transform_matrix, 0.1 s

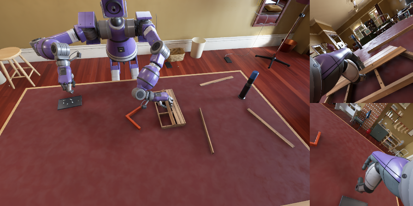R 511 -277 174, -1 0 -100, 100 0 -1, 16, tips 17 25 106, 17 68 108, 7 43 74, -10 40 66. L 589 270 31, 0 46 -89, 4 -89 -46, 15, tips 15 -32 124, 24 -61 126, 6 -62 125, -10 -44 56. Base. Camera 1247 61 789, -67 13 -73, 17 99 2
right matrix: 0.001 1.000 -0.006 0.511 1.000 -0.001 -0.005 -0.277 -0.005 -0.006 -1.000 0.174; gripper: 0.016; thumb: 0.017 0.025 0.106; index: 0.017 0.068 0.108; middle: 0.007 0.043 0.074; ring: -0.010 0.040 0.066
left matrix: 0.999 0.035 0.002 0.589 0.030 -0.889 0.457 0.270 0.018 -0.457 -0.889 0.031; gripper: 0.015; thumb: 0.015 -0.032 0.124; index: 0.024 -0.061 0.126; middle: 0.006 -0.062 0.125; ring: -0.010 -0.044 0.056
base: 0.000 0.000 0.000

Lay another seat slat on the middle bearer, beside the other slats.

right matrix: 0.001 1.000 -0.006 0.511 1.000 -0.001 -0.004 -0.276 -0.004 -0.006 -1.000 0.174
left matrix: 0.999 0.035 0.002 0.589 0.031 -0.889 0.457 0.270 0.018 -0.456 -0.890 0.031; gripper: 0.001; thumb: 0.015 -0.034 0.124; index: 0.024 -0.060 0.126; middle: 0.006 -0.061 0.125
